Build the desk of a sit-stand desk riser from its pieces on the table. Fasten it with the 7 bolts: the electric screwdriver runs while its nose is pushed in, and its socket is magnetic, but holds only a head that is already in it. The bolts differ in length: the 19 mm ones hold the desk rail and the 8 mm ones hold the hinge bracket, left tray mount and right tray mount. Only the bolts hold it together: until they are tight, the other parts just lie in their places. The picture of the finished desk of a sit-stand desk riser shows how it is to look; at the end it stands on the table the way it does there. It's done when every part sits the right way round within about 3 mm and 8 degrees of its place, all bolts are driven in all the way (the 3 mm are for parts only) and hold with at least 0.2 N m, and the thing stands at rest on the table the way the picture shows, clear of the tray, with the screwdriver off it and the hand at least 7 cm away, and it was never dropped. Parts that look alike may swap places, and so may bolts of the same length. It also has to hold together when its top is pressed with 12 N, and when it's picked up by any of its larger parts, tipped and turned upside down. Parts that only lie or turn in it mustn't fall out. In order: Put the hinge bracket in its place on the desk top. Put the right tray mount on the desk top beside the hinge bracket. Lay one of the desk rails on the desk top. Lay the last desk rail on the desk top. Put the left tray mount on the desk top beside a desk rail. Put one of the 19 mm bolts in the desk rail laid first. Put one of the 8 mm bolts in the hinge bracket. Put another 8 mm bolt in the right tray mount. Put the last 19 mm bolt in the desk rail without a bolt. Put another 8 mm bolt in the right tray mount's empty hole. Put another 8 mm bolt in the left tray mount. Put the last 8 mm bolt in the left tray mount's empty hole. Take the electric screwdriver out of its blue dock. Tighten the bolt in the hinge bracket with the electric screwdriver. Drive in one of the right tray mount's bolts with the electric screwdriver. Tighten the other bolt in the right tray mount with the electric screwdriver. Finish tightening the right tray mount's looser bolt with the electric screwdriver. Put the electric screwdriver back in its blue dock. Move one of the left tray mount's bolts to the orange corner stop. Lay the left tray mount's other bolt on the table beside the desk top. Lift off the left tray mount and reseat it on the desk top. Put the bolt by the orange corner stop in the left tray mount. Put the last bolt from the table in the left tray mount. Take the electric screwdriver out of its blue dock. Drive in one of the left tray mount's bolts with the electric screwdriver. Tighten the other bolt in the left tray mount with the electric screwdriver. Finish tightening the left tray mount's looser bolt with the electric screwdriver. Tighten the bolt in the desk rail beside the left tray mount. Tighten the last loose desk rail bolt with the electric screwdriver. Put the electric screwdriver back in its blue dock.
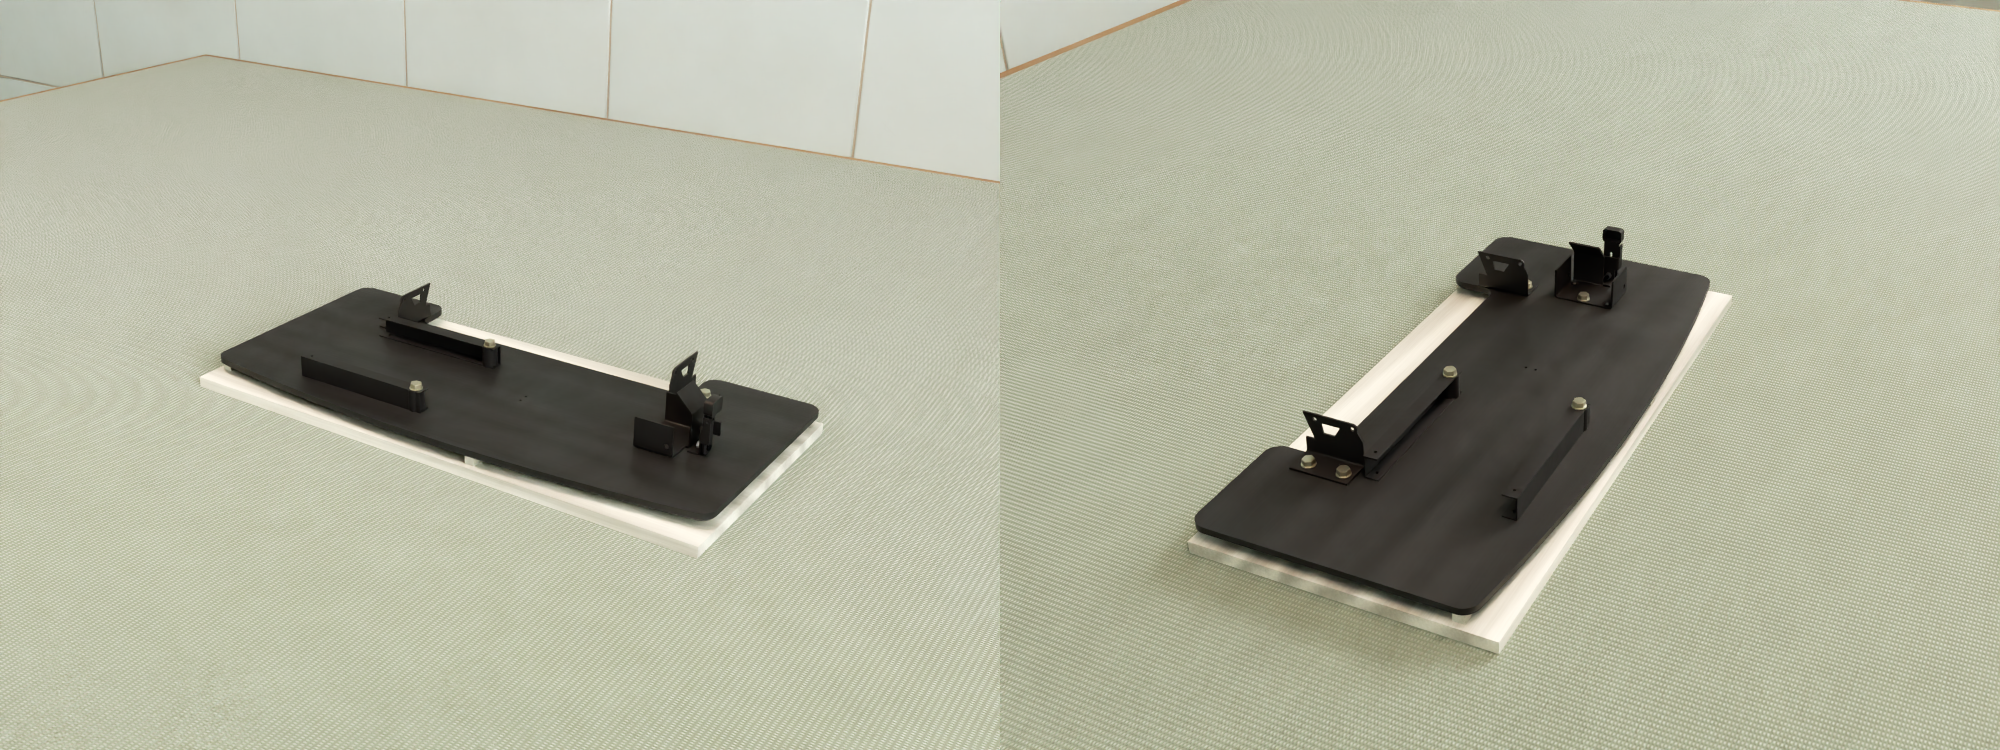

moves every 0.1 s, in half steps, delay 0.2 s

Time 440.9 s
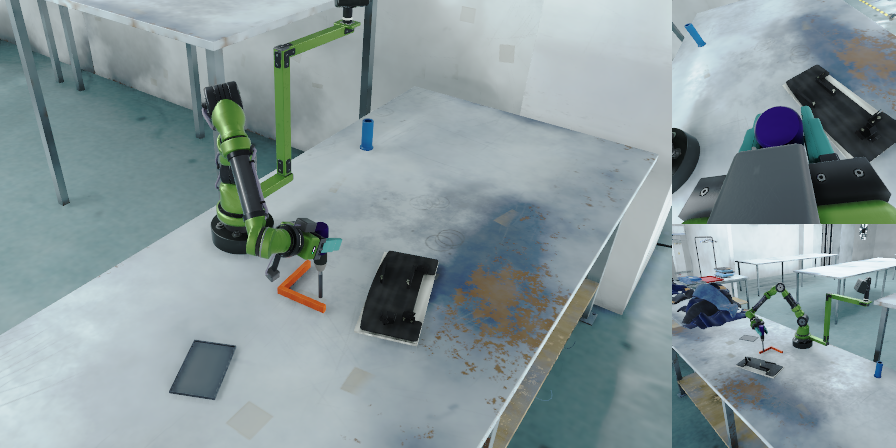C534 R500703540561544566573501432042e443629558

R500520500
R500510500
hold
hold
hold
hold
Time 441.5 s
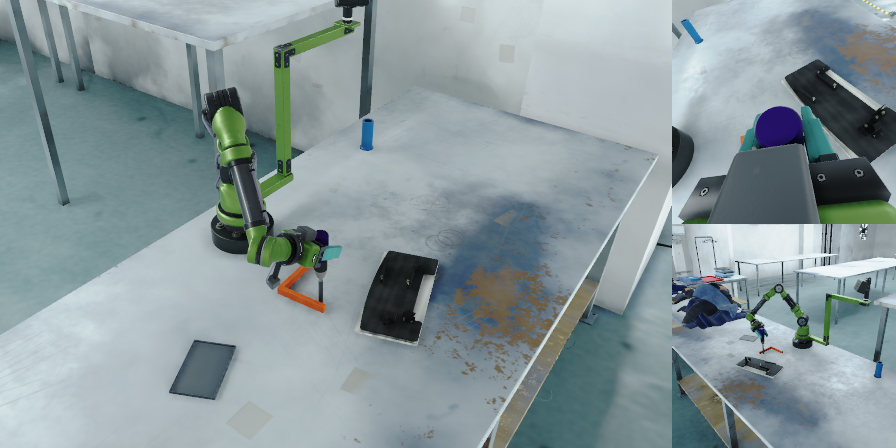C534 R500708539561544566573501432042e443631555

Re489502498
R497502500500500500509
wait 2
R500502500499500501500
hold
R500504500497500503500
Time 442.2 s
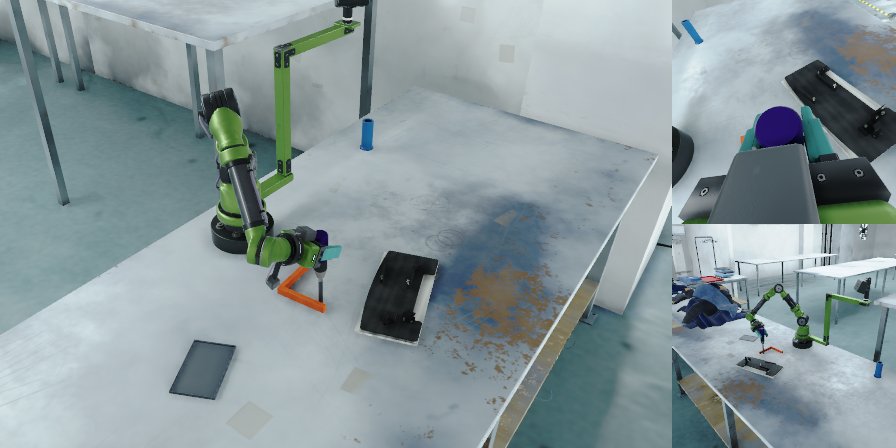C534 R500708539561544566573501432042e441631555

R499506499496500504500
R496506499489498509500
R494508497484498515500
R496508496481500518500
R494510495480500519500
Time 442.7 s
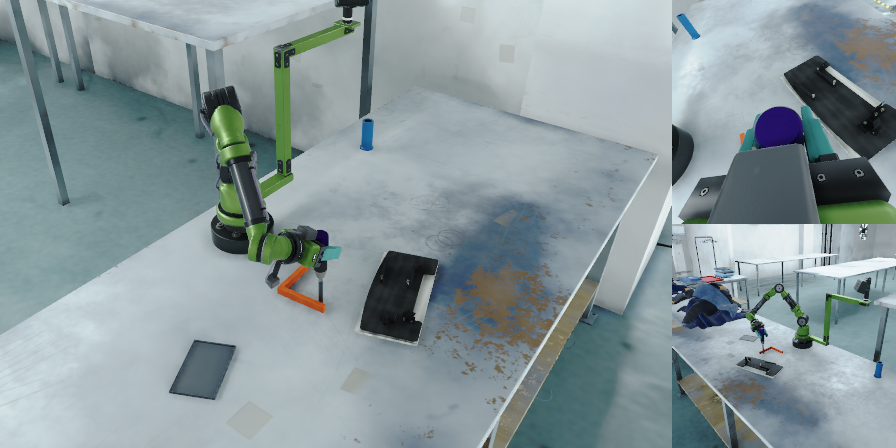C534 R500708539559549564573501432042e442630556

R494510495478500521500
R494508495477500522500
R503496503507500493500
hold
hold
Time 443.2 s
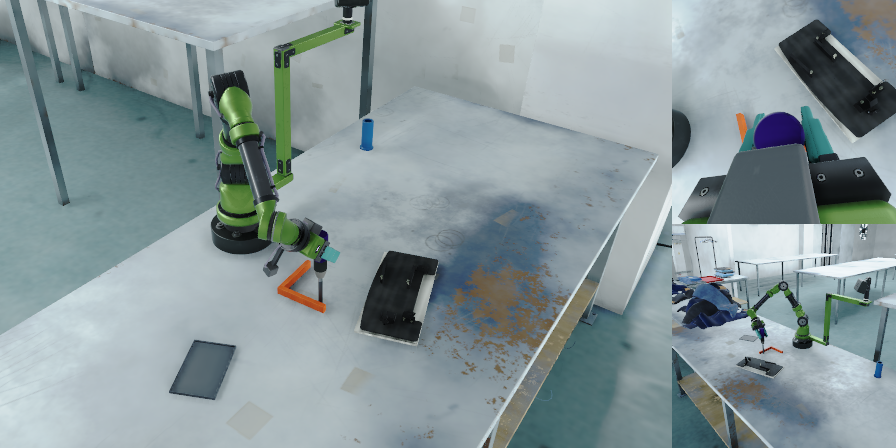C534 R498711538548571552573501432041e446624565

hold
R500500500
R499498499
hold
R500500500497500503500
R499502499495500506500
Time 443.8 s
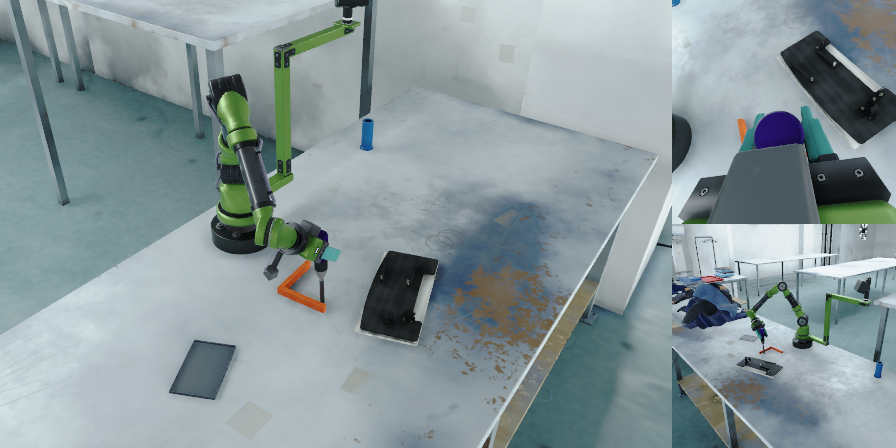C534 R499710538553563557573501432041e445626562

R497502497489500512500
R496506496484500515500
R495506493480500519500
R494508492478500521500
R494506492478500521500
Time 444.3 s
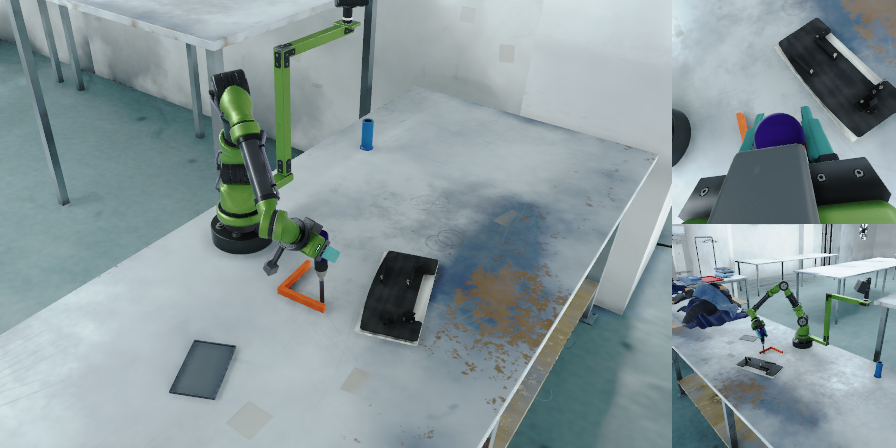C534 R498711538548571552573501432041e446624566

R493504493477500522500
R494506495475500521500
R494506495477500519500
R501498501506500497500
hold
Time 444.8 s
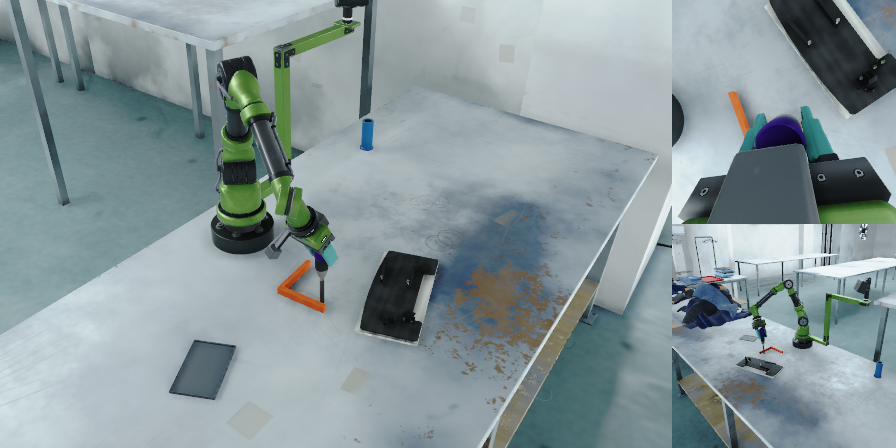C534 R497712536532588534573500432041e449620575

hold
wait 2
R500498500
hold
R499498499499500501500
R499498499494500503500
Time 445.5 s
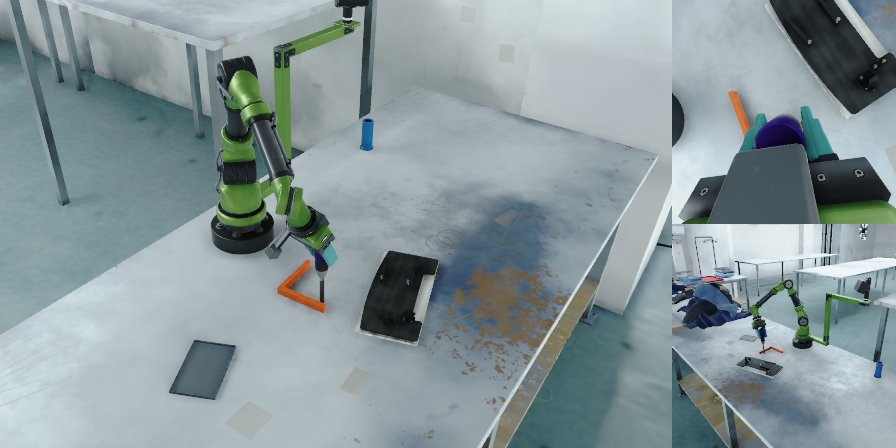C534 R497712536533587536573501432041e449620574

R497500497490500507500
R496502496486500512500
R494506495482500516500
R495504493482498516500
R496506496485498513500
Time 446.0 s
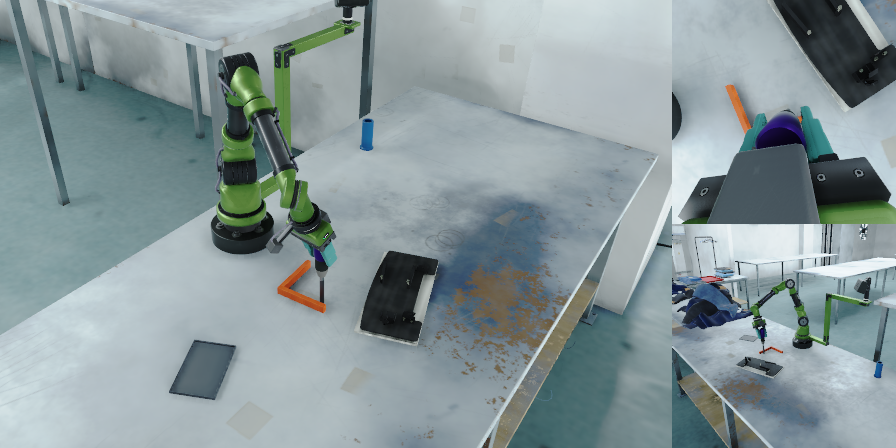C534 R496712535526592529573501432041e449619576

R497504497489500509500
hold
R500500497
hold
hold
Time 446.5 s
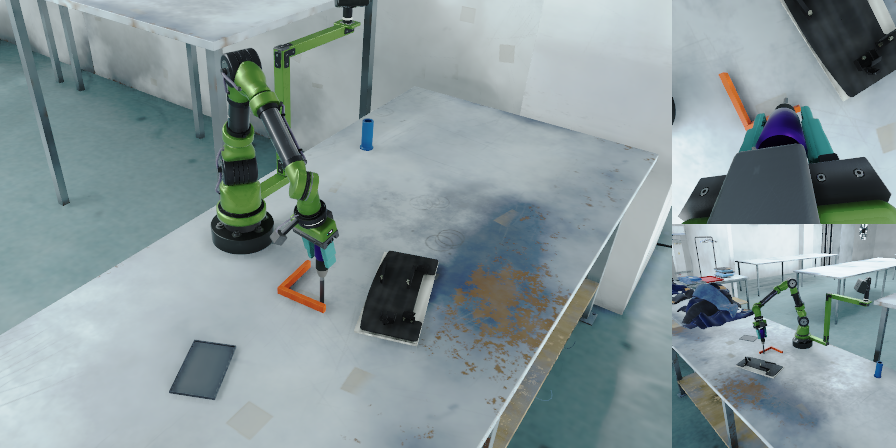C534 R495713535518596520573501432041e450618580

R500500500
hold
R500500500497500500490
hold
R500500500500500500500
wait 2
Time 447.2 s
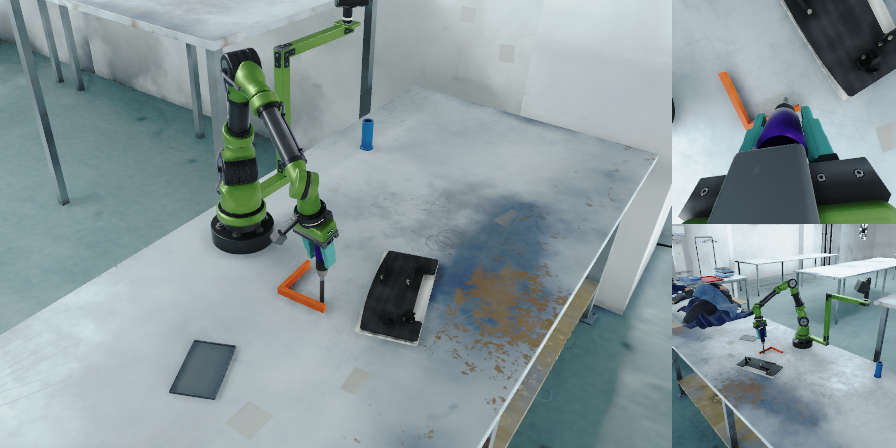C534 R495713534518596520573500432041e450618580

hold
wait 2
R500498500
R500494500
R500488500
R499478499
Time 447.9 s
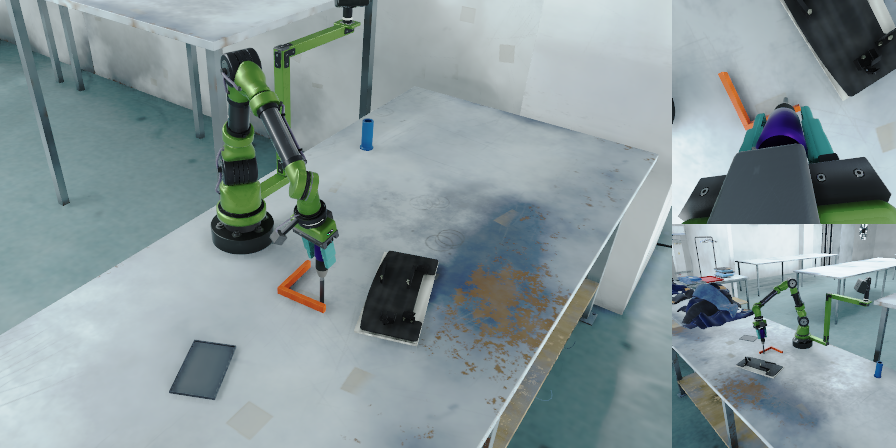C534 R495713534518596520573500432041e450618580

R499472499
R500472500
R501476501
R500482500
R500488500
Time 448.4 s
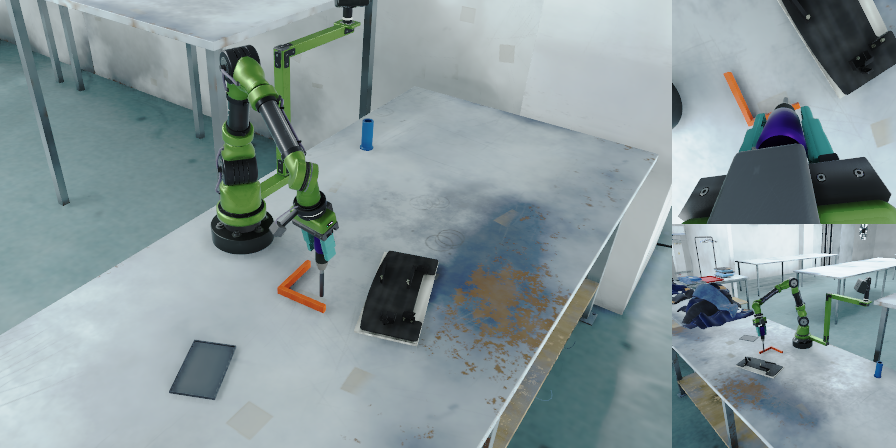C534 R495707534518596520573500432041e449618583

hold
hold
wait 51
R500494500
R504490498
R522486491500502500500
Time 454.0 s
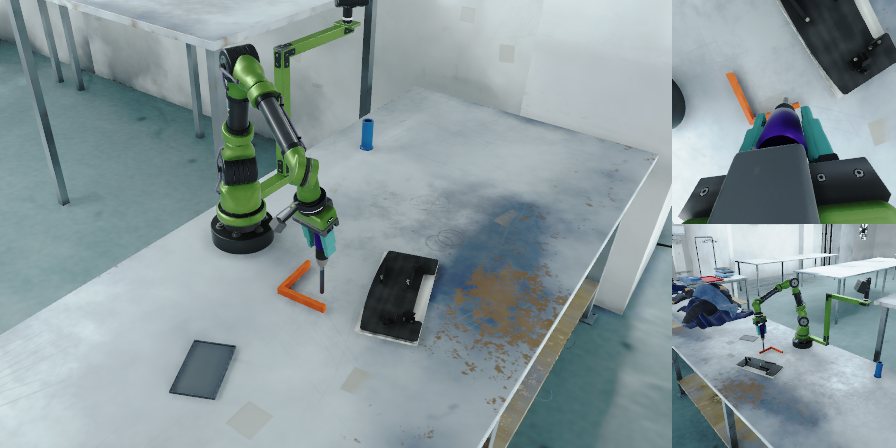C534 R495705534518596520573500432041e449617584

R543486483500504500500
R563486476500512500500
R578488471497518500500
R588488467497522500500
R591490467497524500500
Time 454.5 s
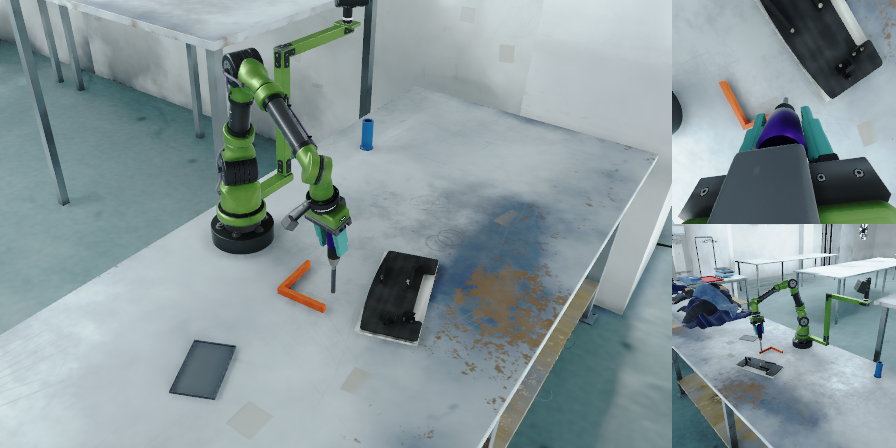C534 R504702531518597519570501429041e452619579

R588490467497524500500
R579490470499520499500
R564492475499514499500
R549492480499508499500
R528494488
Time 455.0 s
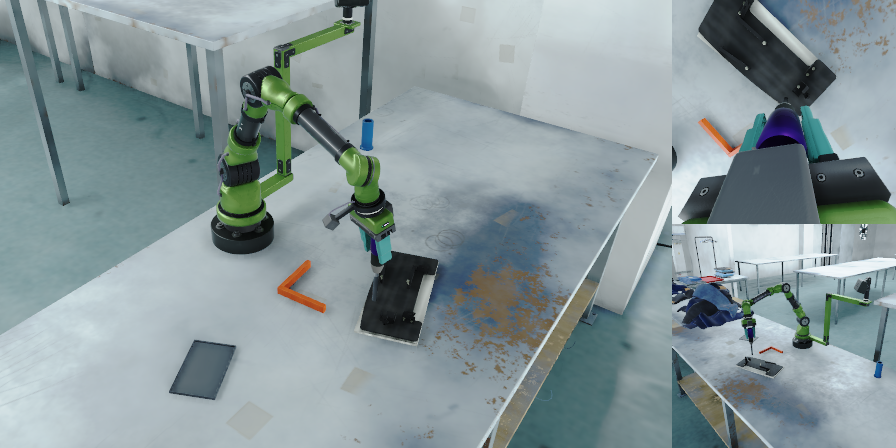C534 R527700522520597513554500416041e463626569

R513496495
hold
R501498499
hold
hold
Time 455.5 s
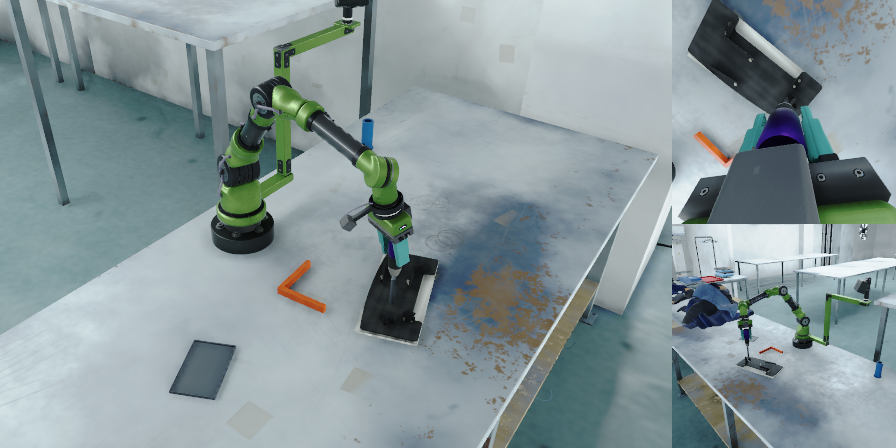C534 R535699519521597512551499414041e467629566

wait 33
R500500500
R499502499
R496506499
R496510499
R497514497
R499520499
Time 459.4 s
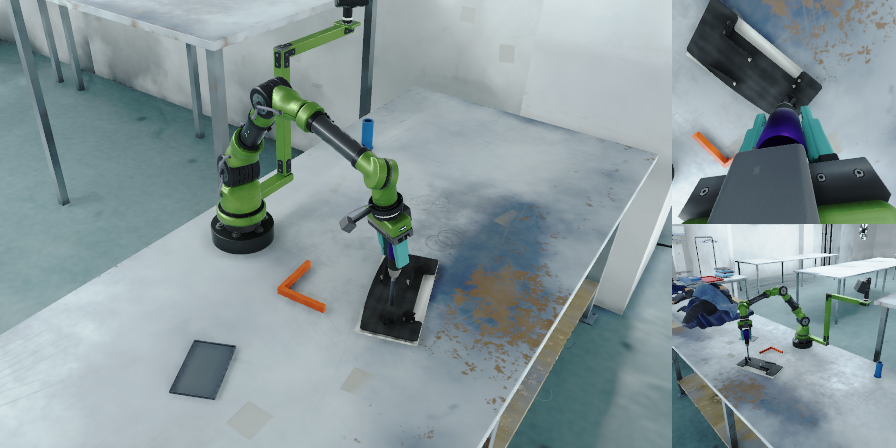C534 R534700519521597512551499414041e467629565

R499524499
R500522500
R500514500
R499508501
hold
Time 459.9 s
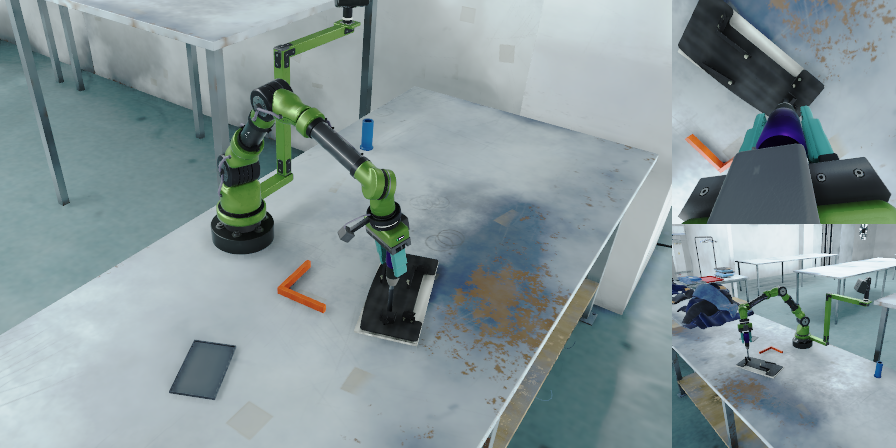C534 R534706519521597512551499414041e468630564

R500500500
R501500499
hold
R501500501
hold
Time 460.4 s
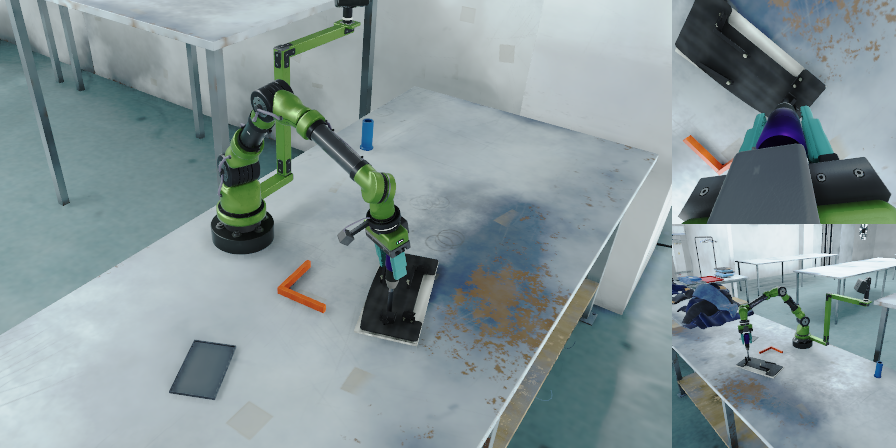C534 R534708519521597512551499414041e468630564

R500502500
hold
R500502500
hold
hold
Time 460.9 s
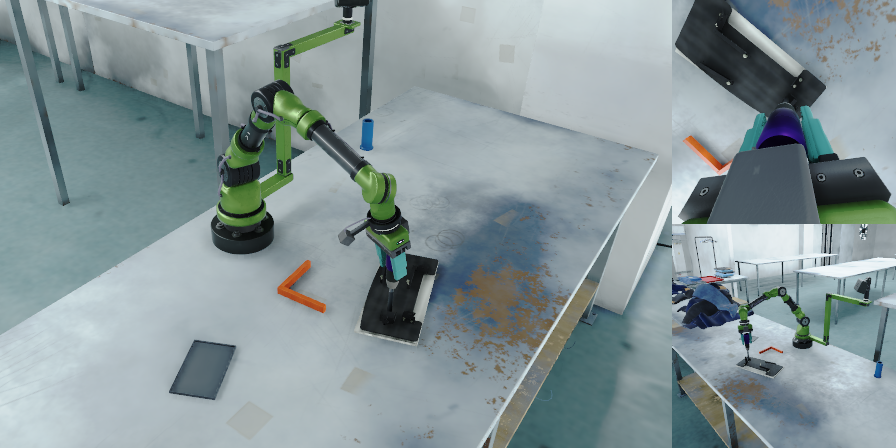C534 R534708519521597512551499414041e468630564

hold
hold
hold
hold
hold
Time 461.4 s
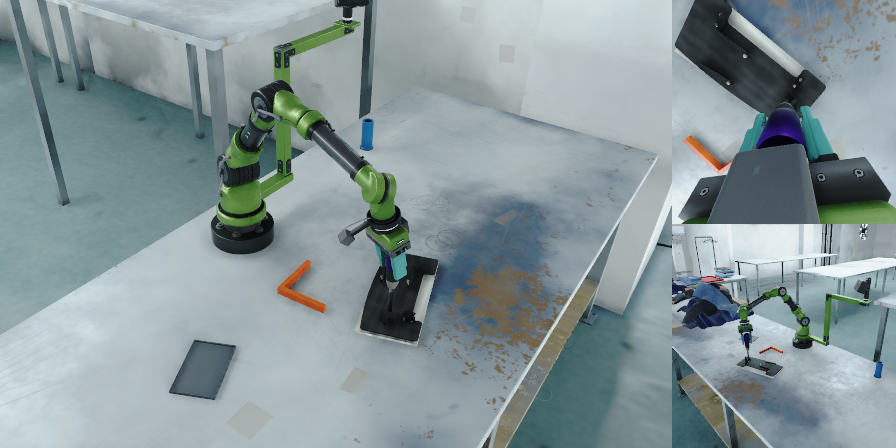C534 R534708519521597512551499414041e468630564

R500504500
R500508500
R500510500
R500510500
R500510500
hold
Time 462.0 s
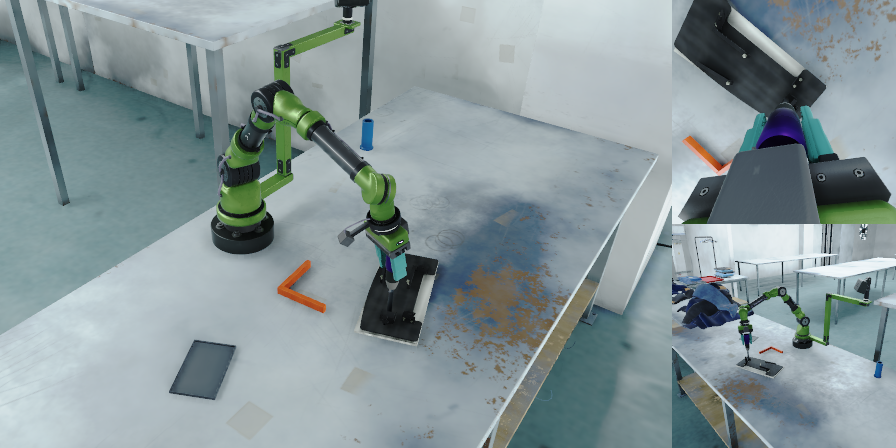C534 R534708519521597512551499414041e468630564

hold
R501508499
hold
hold
hold
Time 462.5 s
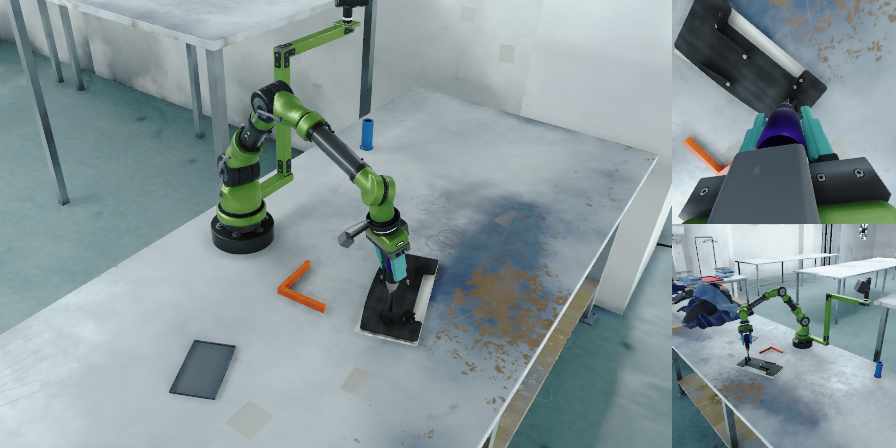C534 R534709519522597512551500414041e468631563

R499508499
hold
hold
hold
hold
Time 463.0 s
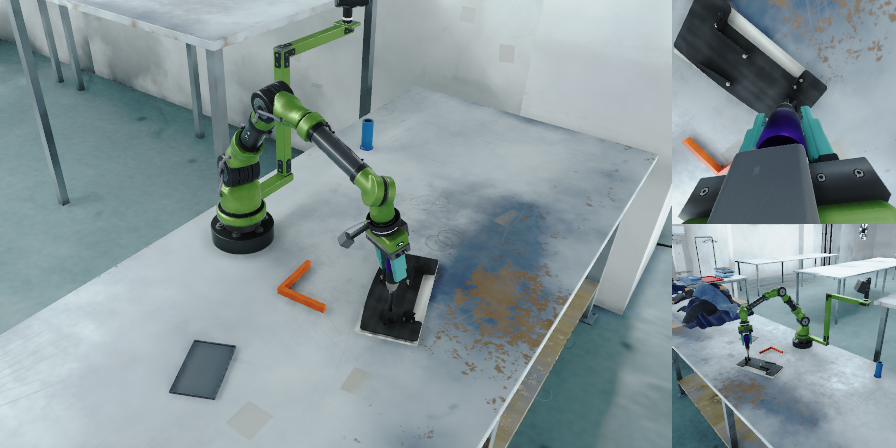C534 R534709519522597512551500414041e468631563

hold
hold
hold
hold
R499504499
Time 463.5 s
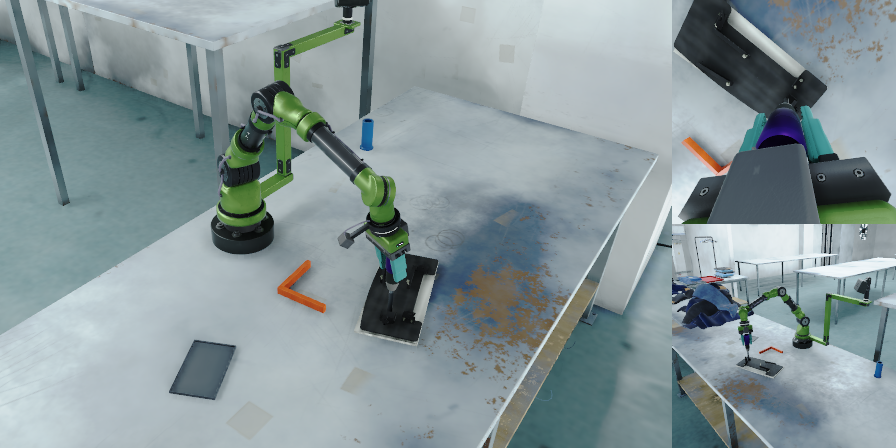C534 R534709519522597512551500414041e468631563

R499498499
R499496499
hold
hold
hold
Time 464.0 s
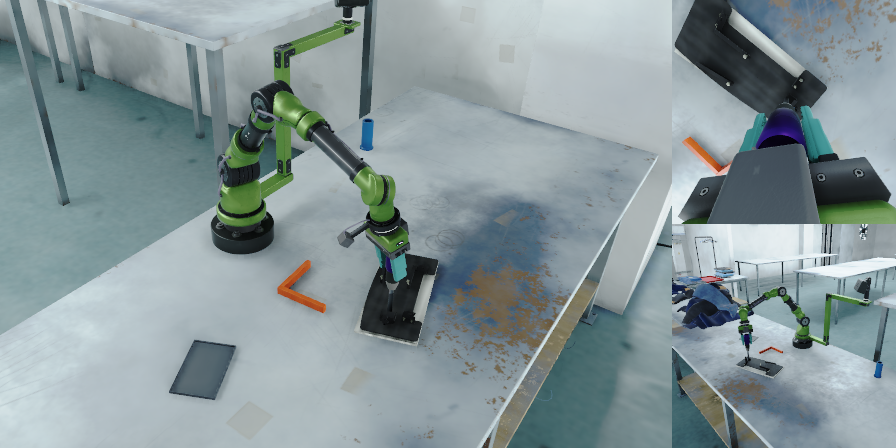C534 R534709519522597512551499414041e468630564

hold
hold
hold
hold
hold
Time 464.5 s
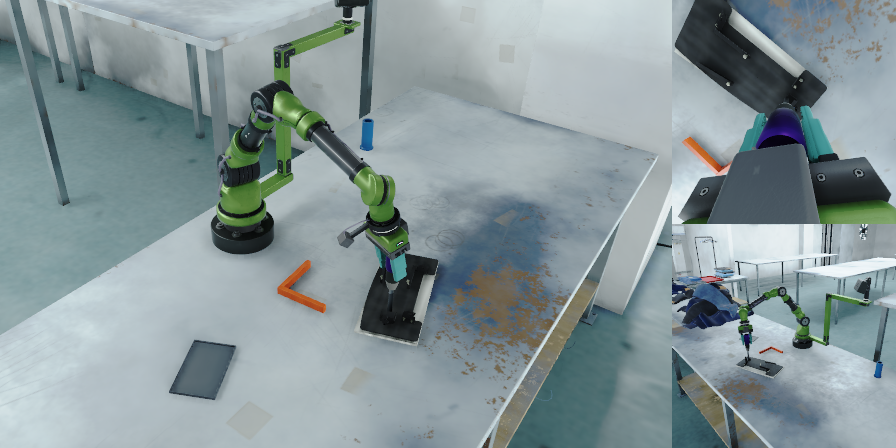C534 R534709519522597512551499414041e468630563

hold
hold
hold
hold
hold
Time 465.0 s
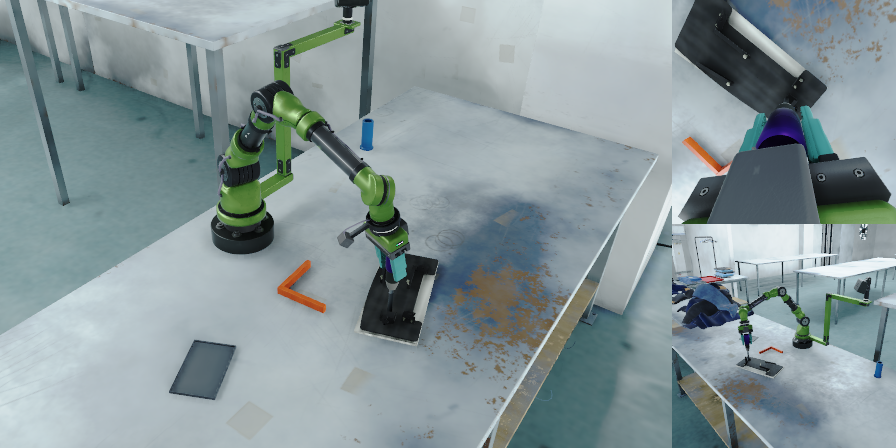C534 R534709519522597512551500414041e468630563

hold
hold
hold
hold
hold
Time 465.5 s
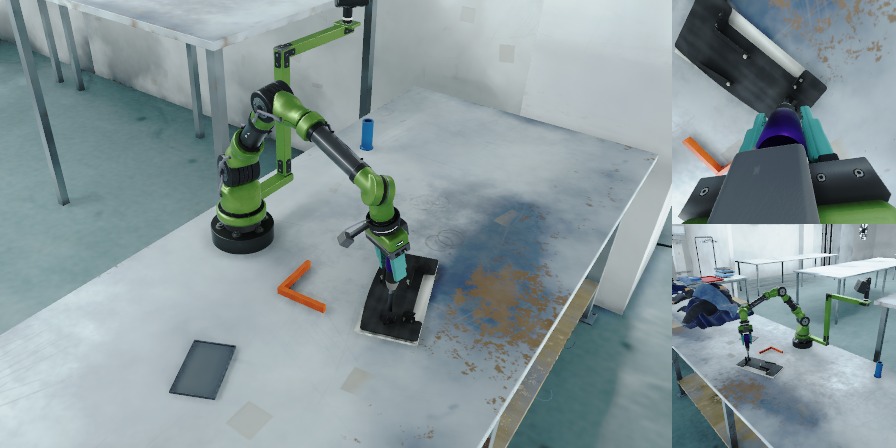C534 R534709519522597512551500414041e468630563

hold
R501500499
R500504500
R500506500
R500508500
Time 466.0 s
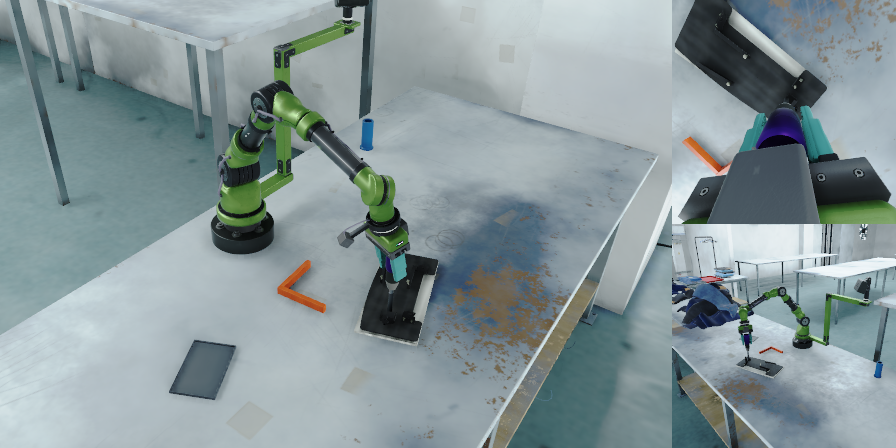C534 R534709519522597513551500414041e468631563

R500510500
R500510500
hold
R500508500
hold
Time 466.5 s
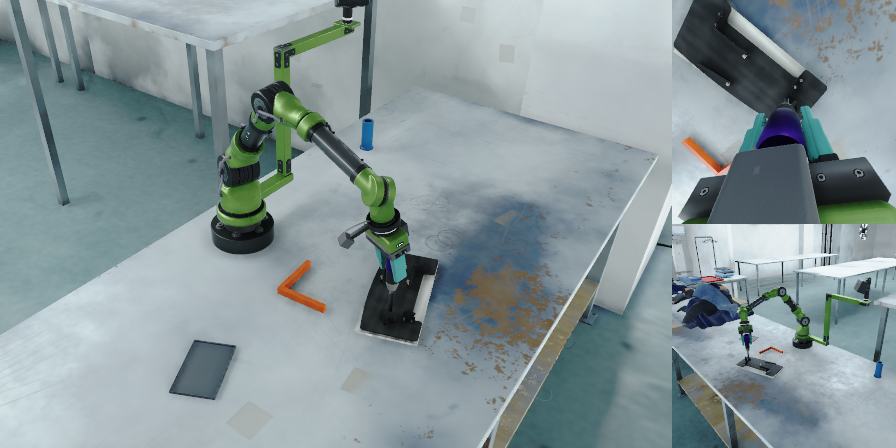C534 R534709519522597512551500414041e468631563

R500508500
hold
R500508500
hold
R500508500
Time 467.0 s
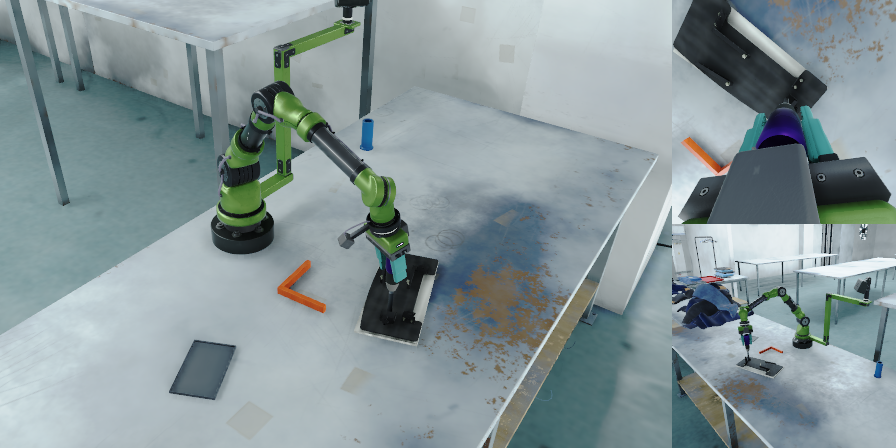C534 R534709519522597512551500414041e468631563

hold
R500508500
hold
R500508500
hold
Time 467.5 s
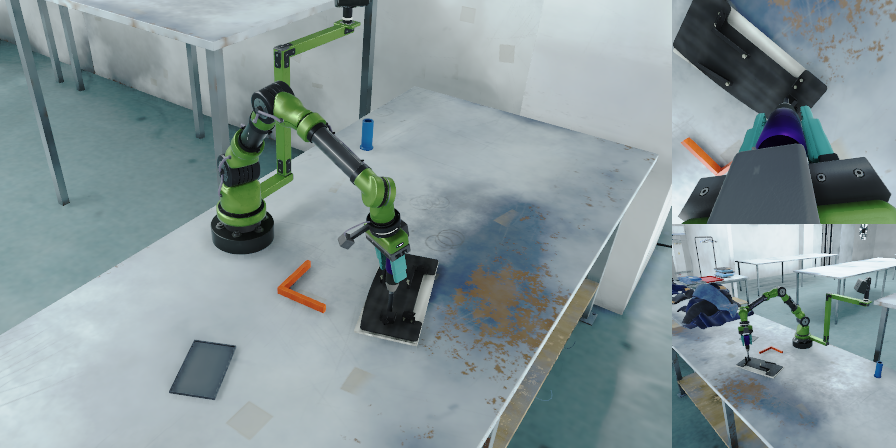C534 R534710519521597512551500414041e468631563

R500508500
hold
R500510500
hold
hold
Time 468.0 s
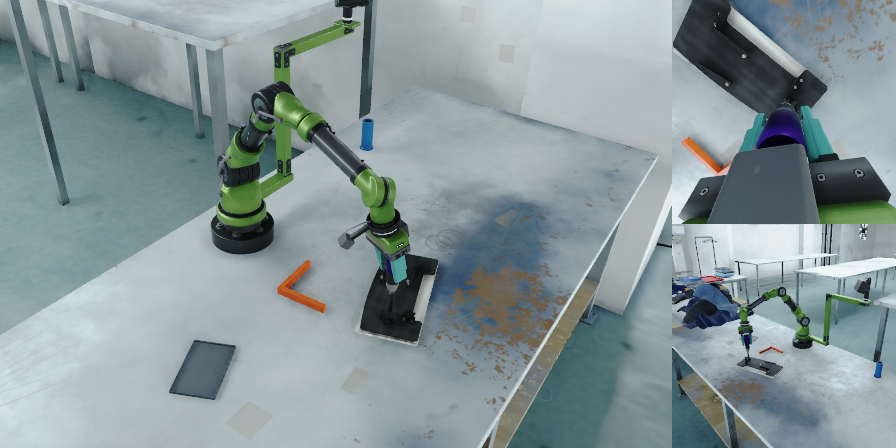C534 R534710519521597512551500414042e468631563

hold
hold
hold
hold
hold
hold
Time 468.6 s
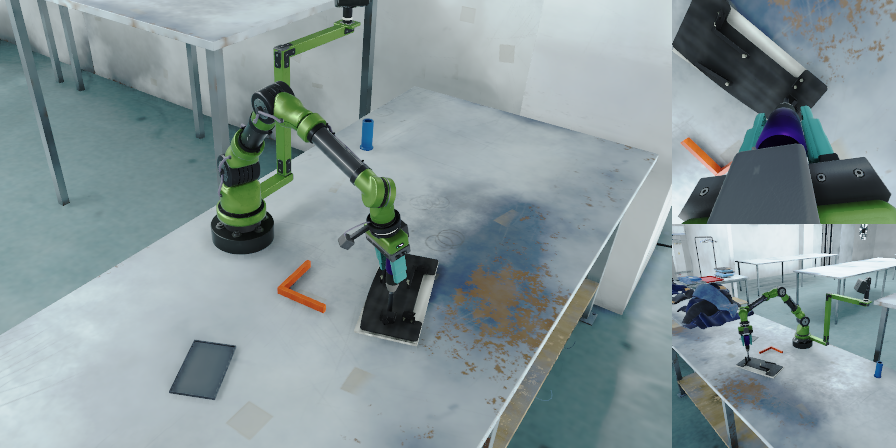C534 R534710519521597512551500414042e468631563

R500508500
R500502500
R500498500
R500500500
hold
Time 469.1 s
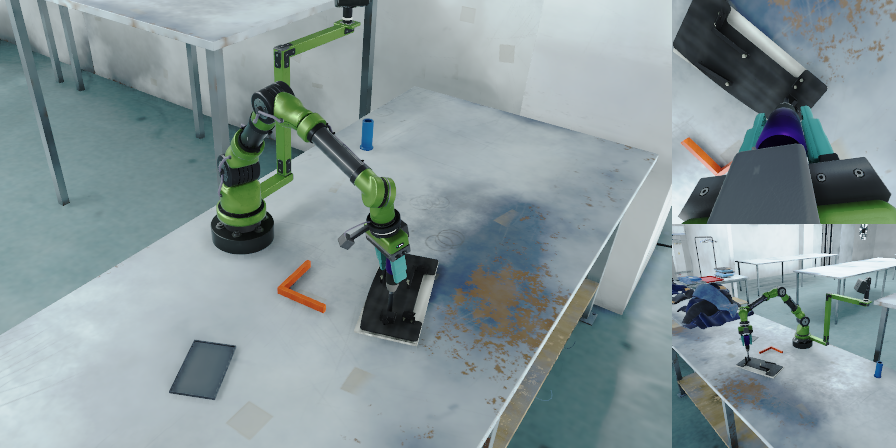C534 R534710519521597512551500414042e468631563

R500502500
hold
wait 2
Re493502493
hold
hold
